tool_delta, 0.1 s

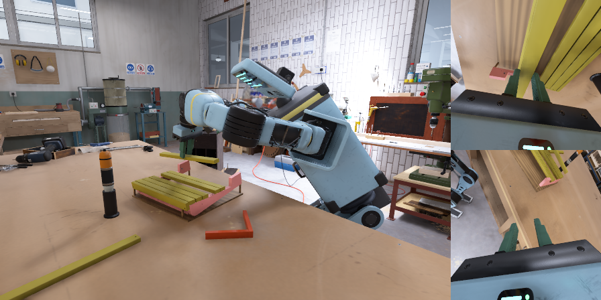R -59 205 1477, -20 61 -77, -73 -62 -30, 34. L -154 229 968, -16 95 25, -62 11 -78, 26. Base. Camera 1153, 0 22 98, 100 0 0

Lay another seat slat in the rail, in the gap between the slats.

R500500500 L522536523493495505475 B500500500
